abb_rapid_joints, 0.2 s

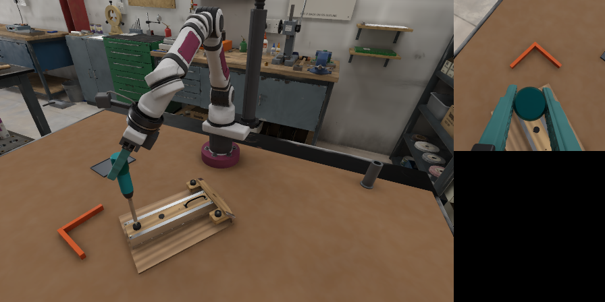R joints -9 27 86 -57 73 -111, 487 -53 259, 24 -49 -84, -90 -43 0, 34. Camera 785 337 599, -78 -30 -55, -39 92 4
MoveAbsJ [-8.9,27.2,85.6,-56.6,72.6,-110.9], vmax, fine, tool0;
g_MoveTo 34.0;

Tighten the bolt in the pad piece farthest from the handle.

MoveAbsJ [-9.0,27.7,85.8,-56.7,72.0,-110.2], vmax, fine, tool0;
g_MoveTo 25.0;
